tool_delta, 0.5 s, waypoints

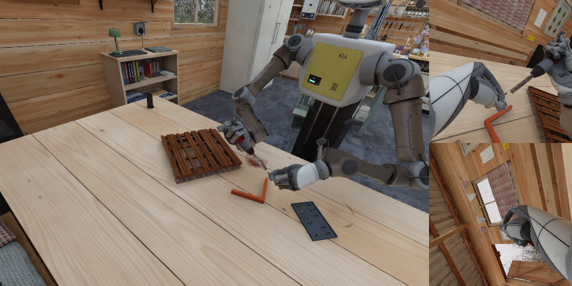R 121 282 550, 24 -86 -44, -84 5 -55, 0, tips 25 81 121, 25 87 105, 6 48 80, -12 41 75. L 239 467 493, -69 56 45, 61 12 79, 0, tips 19 -45 122, 20 -56 123, 7 -48 69, -11 -46 61. Base. Camera 605, 5 57 82, 100 -9 0

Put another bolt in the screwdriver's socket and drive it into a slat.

R500499501500500500501t503515488i500493499m500501497r499502497 L502507504500500500501t502496499i501505497m500500501r500500500 B500500500
